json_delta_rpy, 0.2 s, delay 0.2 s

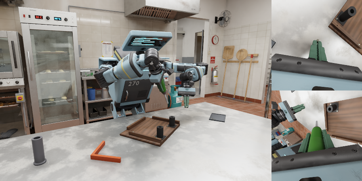R 555 -97 261, -32 55 -78, 45 -63 -63, 33. L 504 142 103, 38 -30 -88, -57 -82 4, 2. Base. Camera 1323 -665 421, -87 45 -19, 46 89 -1

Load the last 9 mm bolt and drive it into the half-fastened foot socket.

{"right": {"position": {"x": 0.0, "y": 0.9, "z": -0.9}, "grip": 0.21}, "left": {"position": {"x": -7.1, "y": -39.2, "z": 5.8}, "rotation": {"roll": -2.5, "pitch": -3.3, "yaw": -8.0}, "grip": 0.04}}
